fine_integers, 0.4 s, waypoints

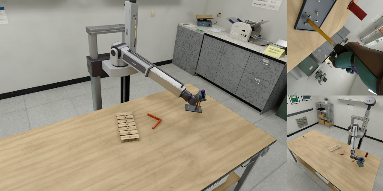R 713 521 904, 34 93 -11, -93 31 -21, 0, tips 36 65 102, 19 31 73, 5 29 74, -9 26 68, -20 28 68. Base. Camera 1591 -749 1815, -69 47 -55, 53 85 6
71285,52051,90399,-11462,13062,7495,0,3581,6543,10162,1881,3127,7343,540,2894,7389,-874,2603,6826,-1977,2756,6757,0,0,0

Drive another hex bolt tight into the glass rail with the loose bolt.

70571,51747,90113,-11499,13101,7479,0,3401,6736,10123,1939,2979,6856,540,2872,7369,-924,2612,6231,-1770,2844,5439,1,5,0
